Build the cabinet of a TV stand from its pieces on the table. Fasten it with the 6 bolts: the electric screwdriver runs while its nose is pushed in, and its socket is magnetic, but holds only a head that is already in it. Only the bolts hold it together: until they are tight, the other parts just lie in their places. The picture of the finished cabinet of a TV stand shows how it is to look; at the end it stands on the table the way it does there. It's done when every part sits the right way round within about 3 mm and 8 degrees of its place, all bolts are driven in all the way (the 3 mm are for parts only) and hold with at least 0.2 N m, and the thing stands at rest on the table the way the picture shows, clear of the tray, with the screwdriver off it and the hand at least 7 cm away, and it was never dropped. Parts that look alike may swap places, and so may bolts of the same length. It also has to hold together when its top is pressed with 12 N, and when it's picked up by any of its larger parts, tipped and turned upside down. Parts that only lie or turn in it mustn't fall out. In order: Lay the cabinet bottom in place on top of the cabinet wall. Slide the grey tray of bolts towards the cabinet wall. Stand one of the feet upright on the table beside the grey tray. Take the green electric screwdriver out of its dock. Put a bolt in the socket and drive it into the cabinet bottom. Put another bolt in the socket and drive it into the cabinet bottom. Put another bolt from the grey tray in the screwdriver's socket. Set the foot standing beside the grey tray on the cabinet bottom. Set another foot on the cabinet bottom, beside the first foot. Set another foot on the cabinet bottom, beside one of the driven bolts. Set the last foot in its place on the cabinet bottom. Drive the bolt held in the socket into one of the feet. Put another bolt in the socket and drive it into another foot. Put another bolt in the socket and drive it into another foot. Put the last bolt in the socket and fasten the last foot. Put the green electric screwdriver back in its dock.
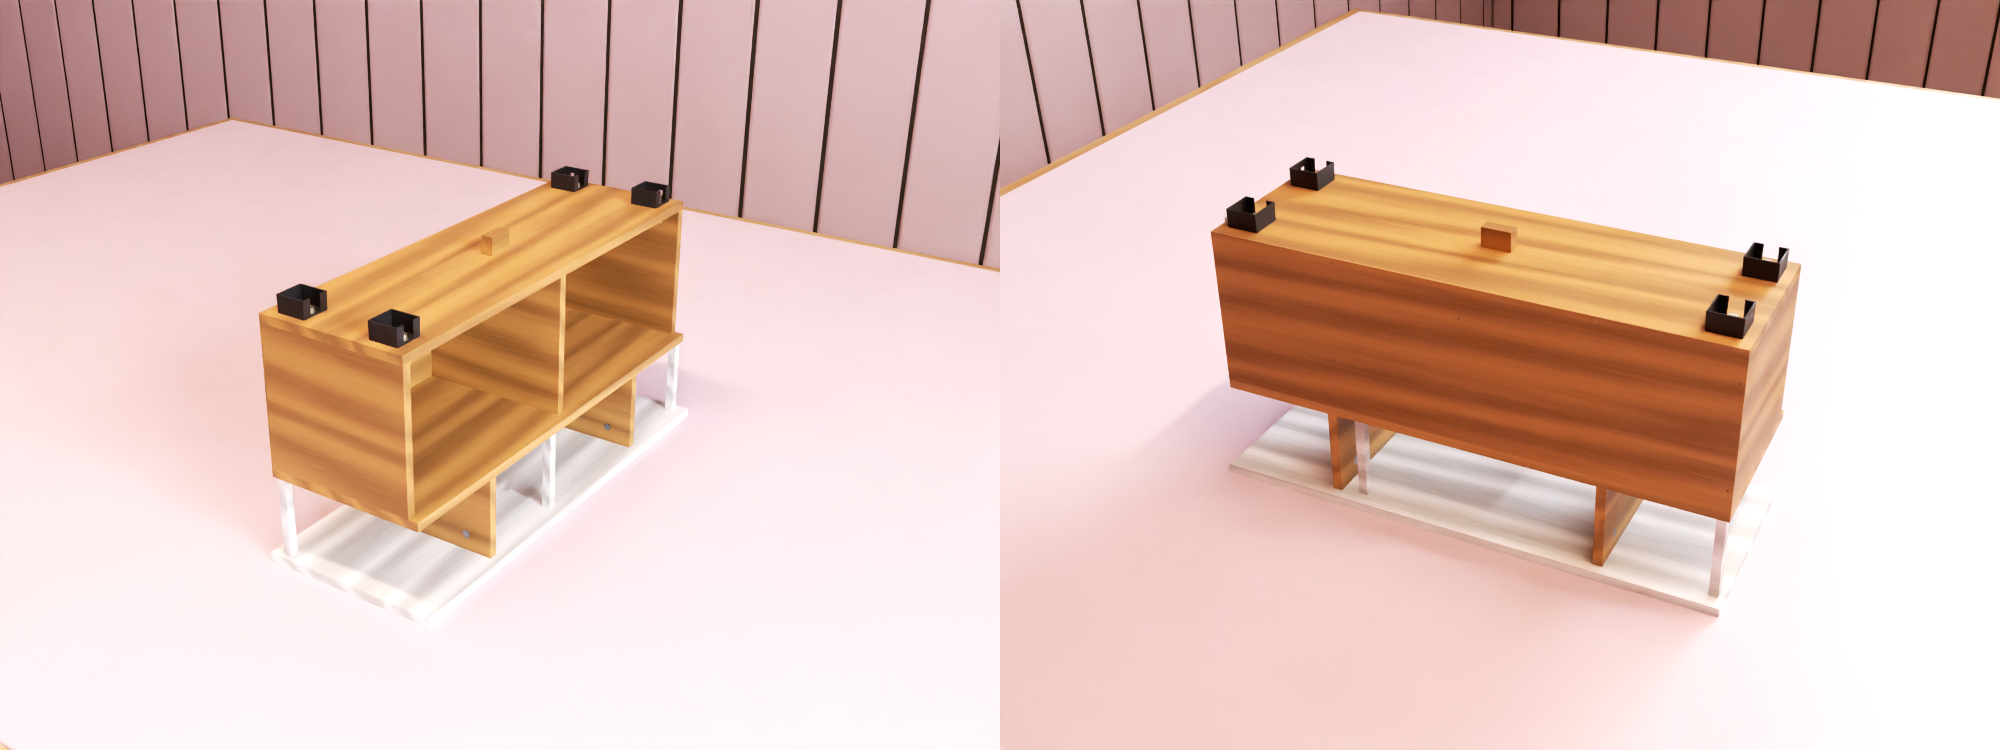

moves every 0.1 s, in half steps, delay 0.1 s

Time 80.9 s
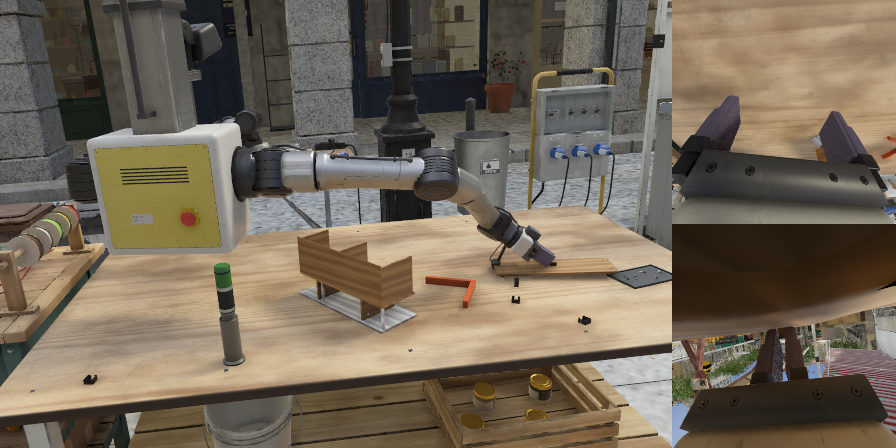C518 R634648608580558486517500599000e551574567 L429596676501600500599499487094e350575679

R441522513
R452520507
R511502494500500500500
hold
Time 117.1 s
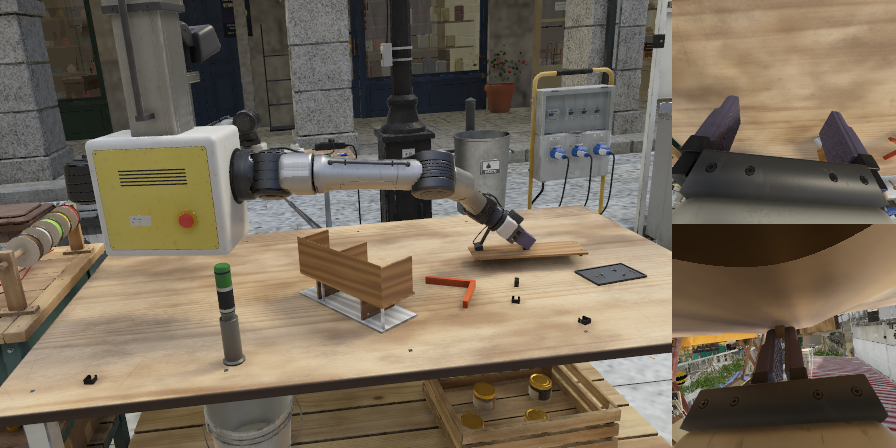C518 R628642626578562497504500600007e551574567 L428596677500600500599500487094e350575679

R501500499
hold
hold
hold
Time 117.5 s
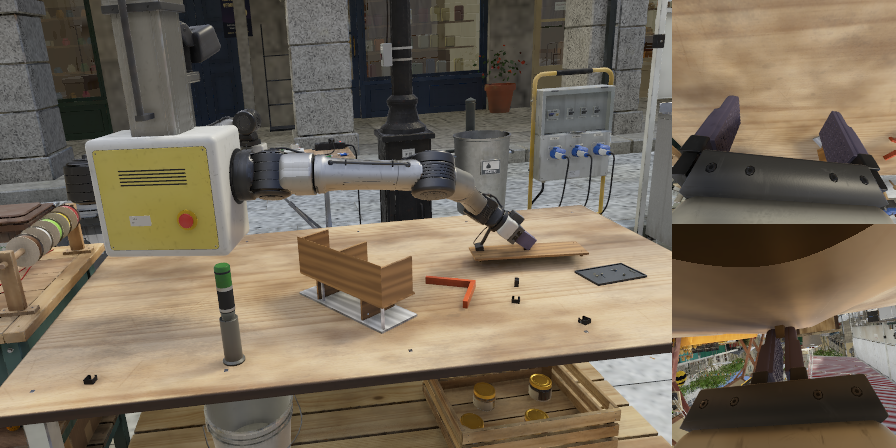C518 R629642625578562497504500600007e551574568 L428596677500600500599500487094e350575679

R500496500 L500496500
R500486500e500486500 L500488500
R500472500e500472500 L500474500
R501460501e500460503 L501462501e500462500
R501454501e500452503 L501454501e500452500
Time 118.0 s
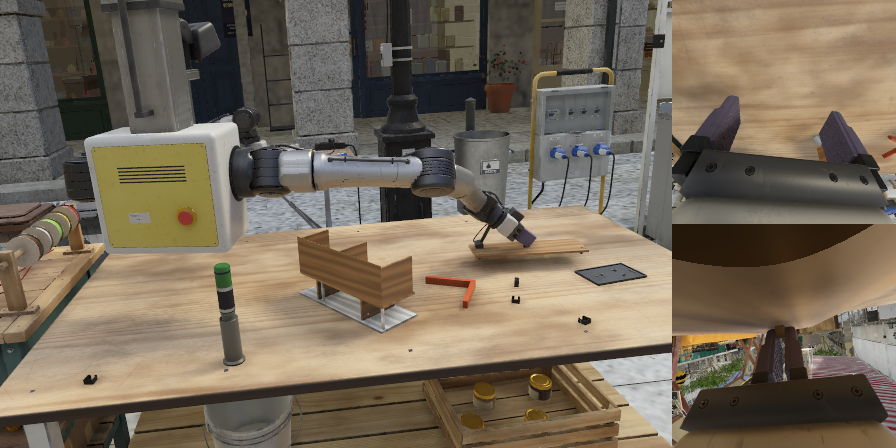C518 R628639625578562497504500600007e551571568 L428593677500600500599500487094e350572679

R500444500e500442503 L500444500e500442500
R500436500e500436500 L500436500e500436500
R500428500e500428500 L500430500e500430500
R501420499e500422500 L500428500e500428500
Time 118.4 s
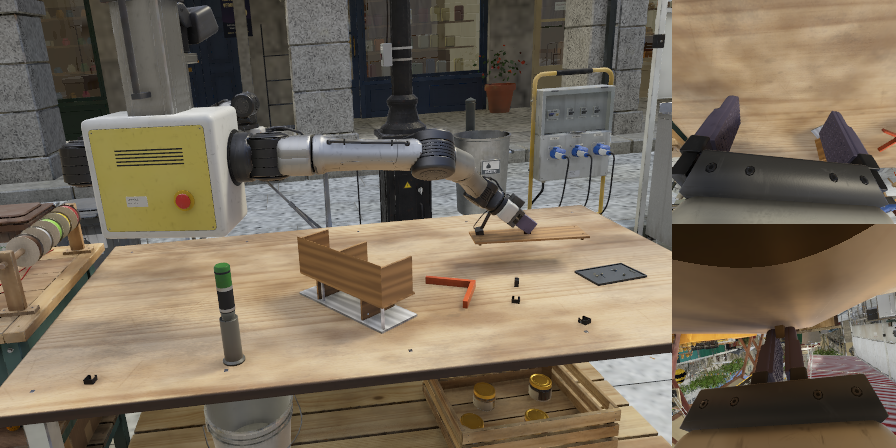C518 R628628626578562497504500600007e551561568 L428582677500600500599500487094e350561679

R500416497e500414500 L500428500e499426499
R500416497e500408503 L500428500e500428497
R499426499e499402510 L500432500e501432499
R497438497e500398514 L500438500e501438499
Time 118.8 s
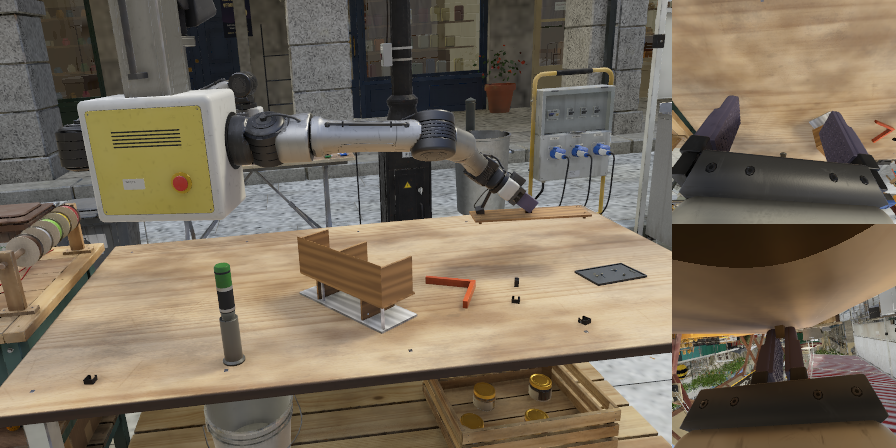C518 R629612626578562495505501600007e551550567 L428567677500600500599500487094e350546679

R497444497e500398514 L500446500e501446499
R497452494e500404514 L500456500
R497464494e499414516 L500468500
R496476496e500428514 L500480500
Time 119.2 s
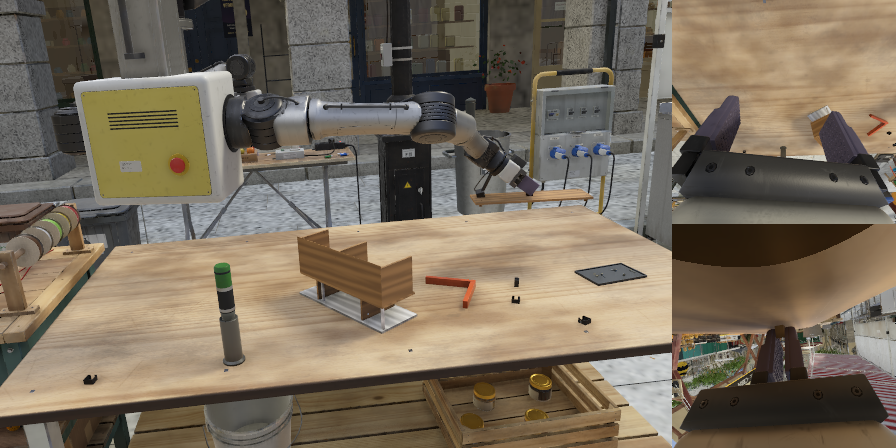C518 R629601626578562495506501600007e551540566 L428555677500600500599500487094e350534679

Re500448514 Le501494499
hold
hold
hold
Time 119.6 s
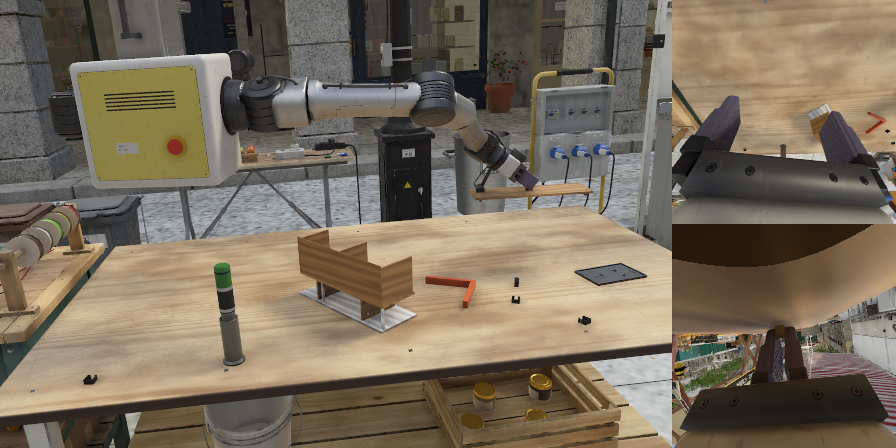C518 R628598626578562497504500600007e551530568 L428553677500600500599500487094e350532679

L500496500
hold
hold
hold
